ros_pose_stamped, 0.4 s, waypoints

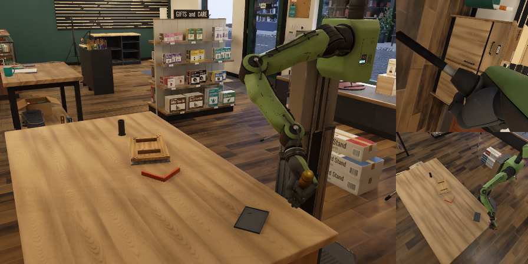R 397 -617 224, 25 -82 -51, 81 46 -35, 0, tips 35 65 102, 20 39 66, 5 38 66, -10 36 59. Base. Camera 1005 -1273 750, -81 47 -34, 49 87 1
pose: {position: {x: 0.3971, y: -0.6173, z: 0.2245}, orientation: {x: 0.361, y: 0.791, z: -0.371, w: 0.327}}
gripper: {position: 0.0000}
thumb: {thumb_x: 0.0350, thumb_y: 0.0646, thumb_z: 0.1022}
index: {index_x: 0.0203, index_y: 0.0389, index_z: 0.0660}
middle: {middle_x: 0.0054, middle_y: 0.0380, middle_z: 0.0658}
ring: {ring_x: -0.0096, ring_y: 0.0356, ring_z: 0.0594}
base: {forward: 0.0000, left: 0.0000, turn_left: 0.000}

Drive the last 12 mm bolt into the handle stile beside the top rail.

pose: {position: {x: 0.3044, y: -0.6302, z: 0.1845}, orientation: {x: 0.562, y: 0.692, z: -0.399, w: 0.212}}
thumb: {thumb_x: 0.0347, thumb_y: 0.0654, thumb_z: 0.1017}
index: {index_x: 0.0212, index_y: 0.0469, index_z: 0.0579}
middle: {middle_x: 0.0055, middle_y: 0.0461, middle_z: 0.0598}
ring: {ring_x: -0.0106, ring_y: 0.0435, ring_z: 0.0542}
base: {forward: 0.0002, left: 0.0000, turn_left: 0.000}
